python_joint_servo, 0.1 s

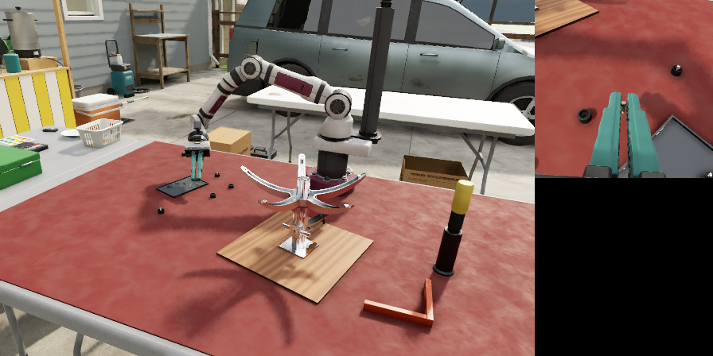R joints 83 66 77 30 92 12, 252 -383 64, 78 39 -50, 42 -91 -4, 6. Camera 1217 218 557, -86 -32 -40, -36 93 3
arm.servo_j([1.442, 1.143, 1.338, 0.520, 1.609, 0.201])
arm.gripper.move(0.006)

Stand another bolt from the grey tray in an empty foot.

arm.servo_j([1.469, 1.234, 1.293, 0.523, 1.765, 0.058])
arm.gripper.move(0.000)
